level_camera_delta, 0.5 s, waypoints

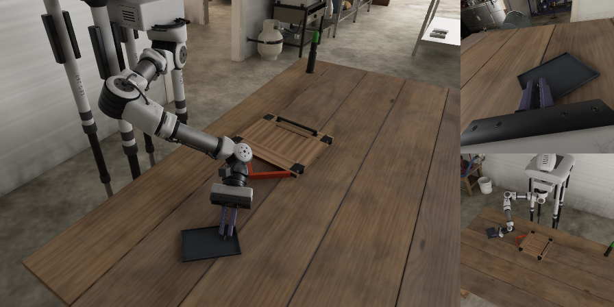R -9 653 529, -16 45 -88, -98 0 18, 11. Base. Camera 672, 0 60 80, 100 0 0

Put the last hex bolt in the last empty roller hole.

R500503500500500500496 B500500500
